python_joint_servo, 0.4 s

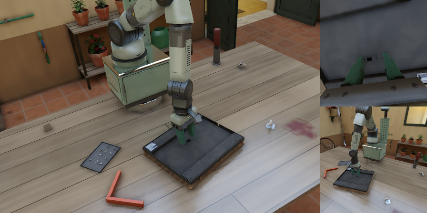R joints -17 50 -16 120 65 16 110, 412 0 58, 7 4 -100, 23 -97 -2, 47. Camera 1191 -469 869, -73 35 -58, 48 87 -9
arm.servo_j([-0.290, 0.880, -0.279, 2.094, 1.138, 0.272, 1.911])
arm.gripper.move(0.047)

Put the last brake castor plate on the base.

arm.servo_j([0.004, 0.785, -0.182, 2.172, 1.189, 0.198, 1.629])
